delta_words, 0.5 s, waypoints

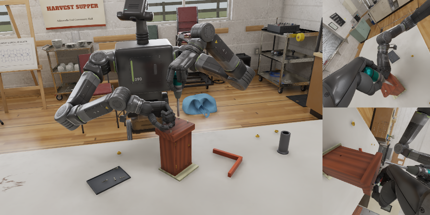R 13 452 840, 58 50 -64, 73 1 68, 0, tips 17 37 107, 19 57 108, 6 43 74, -10 40 66, -21 39 59. L 48 317 926, -5 100 -3, 79 5 61, 26, tips 15 -29 124, 23 -69 125, 6 -70 125, -10 -42 56, -22 -42 51. Base. Camera 654, -2 40 92, 100 5 0

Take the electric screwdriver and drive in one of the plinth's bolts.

R right 1t500500499i500500500m500500499r500500500l500500500 L right 1 down 1 away 1 ccw 1 close 14t502473490i498514496m500514495r500500500l500500500 B500500500
